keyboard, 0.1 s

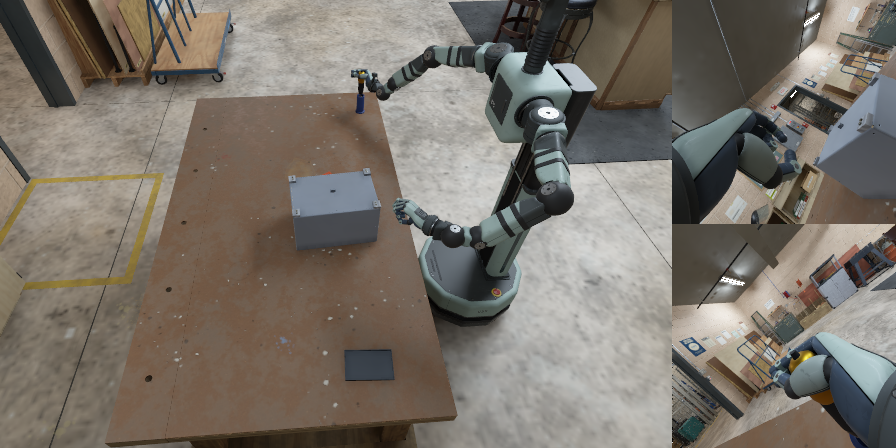R 85 1040 1924, -96 -7 28, 28 -5 96, 0, tips 13 36 101, 18 39 104, 5 30 100, -10 38 102. L 186 969 909, -71 60 36, 39 77 -50, 6, tips 14 -26 91, 15 -53 92, 5 -37 62, -9 -34 55. Base. Camera 1251, 0 75 67, 100 0 0

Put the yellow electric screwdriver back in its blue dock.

R> f2 s1 L> x1
